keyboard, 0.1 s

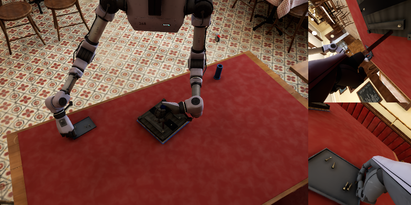R -476 1205 754, 0 100 0, 53 0 -85, 0, tips 14 41 107, 21 50 109, 5 43 69, -11 40 61, -27 38 56. L 6 999 705, -71 11 -70, 68 -17 -71, 0, tips 35 -64 103, 21 -38 67, 5 -38 67, -11 -33 63, -26 -31 59. Base. Camera 1205, 0 77 64, 100 0 0

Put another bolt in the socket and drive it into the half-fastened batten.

R> r1 thumb 0 -3 2 index 0 2 3
